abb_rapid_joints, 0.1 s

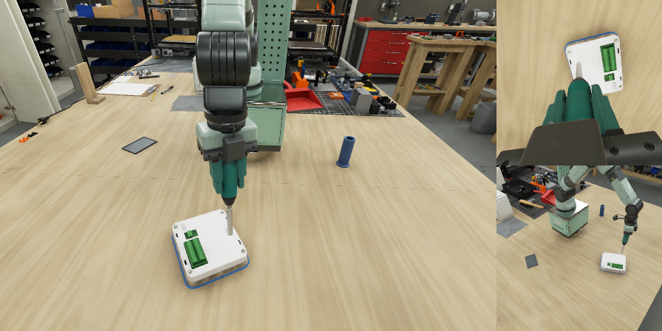R joints 3 36 5 99 -4 45 -21, 500 -21 227, 0 1 -100, 42 -91 -1, 34. Camera 887 24 534, -82 -2 -57, -4 100 2
MoveAbsJ [2.8,36.1,5.0,99.3,-4.1,44.7,-20.6], vmax, fine, tool0;
g_MoveTo 33.6;

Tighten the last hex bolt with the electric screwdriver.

MoveAbsJ [7.8,34.1,5.0,102.7,-4.0,43.4,-25.5], vmax, fine, tool0;
g_MoveTo 0.0;
